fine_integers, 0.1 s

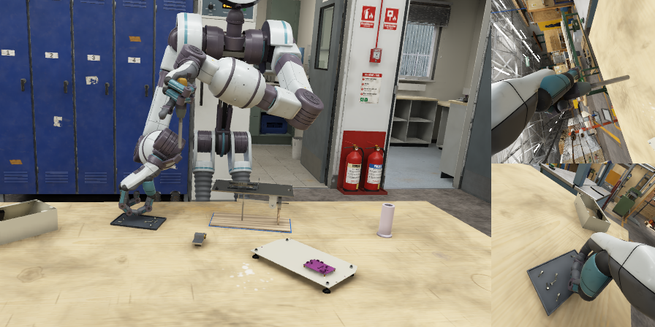R 614 -368 17, 12 4 -99, 24 -97 -1, 0, tips 24 50 133, 28 65 135, 9 56 78. L 790 -208 397, 77 49 -41, -55 83 -5, 0, tips 85 -118 98, 31 -41 87, 8 -44 69. Base. Camera 1966 -312 532, -95 20 -24, 19 98 6
61427,-36834,1667,-30846,-3749,-1987,0,2392,4958,13251,2785,6517,13471,850,5613,7816,78973,-20795,39717,-6106,19138,3287,0,8472,-11773,9780,3087,-4106,8669,758,-4434,6931,0,0,0

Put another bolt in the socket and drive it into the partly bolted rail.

61217,-36587,964,-31217,-1467,-1873,47,2528,5239,13088,2883,6262,13321,852,5617,7810,78931,-20836,39785,-6123,19183,3265,0,8349,-11804,9836,3176,-4242,8140,739,-4853,6849,7,0,0
